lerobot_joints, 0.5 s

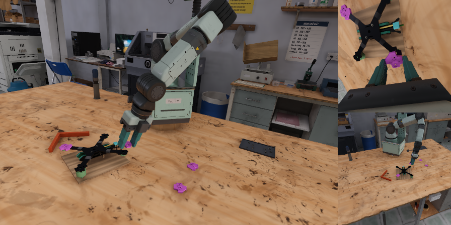R joints -107 62 -50 117 -122 -27 86, 228 337 853, 33 -11 -94, -86 -45 -24, 41. Camera 286 953 1220, -29 -88 -37, -96 29 7
{"j1.pos": -107.3, "j2.pos": 62.5, "j3.pos": -50.2, "j4.pos": 116.6, "j5.pos": -121.6, "j6.pos": -27.4, "j7.pos": 85.7, "grip.pos": 43}

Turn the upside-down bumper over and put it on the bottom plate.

{"j1.pos": -104.0, "j2.pos": 64.9, "j3.pos": -46.3, "j4.pos": 115.6, "j5.pos": -118.3, "j6.pos": -24.2, "j7.pos": 83.4, "grip.pos": 33}
